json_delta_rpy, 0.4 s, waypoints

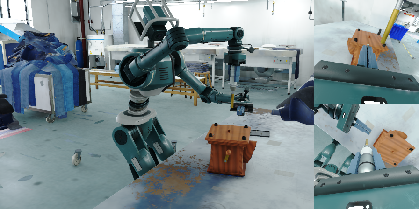R 498 -82 367, 0 0 -100, 77 -64 0, 31. L 530 -68 201, 9 -99 -6, -100 -9 0, 2. Base. Camera 816 -1626 623, -41 88 -24, 91 42 -2

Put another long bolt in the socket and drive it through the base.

{"right": {"position": {"x": 1.3, "y": 0.3, "z": 1.3}, "rotation": {"roll": -0.1, "pitch": 0.1, "yaw": -0.1}, "grip": 0.00}, "left": {"position": {"x": -0.3, "y": -2.9, "z": 2.8}, "rotation": {"roll": -0.7, "pitch": -0.1, "yaw": 0.1}, "grip": 0.04}, "base": {"forward": 0.0, "left": -0.2, "turn_left": 0.0}}
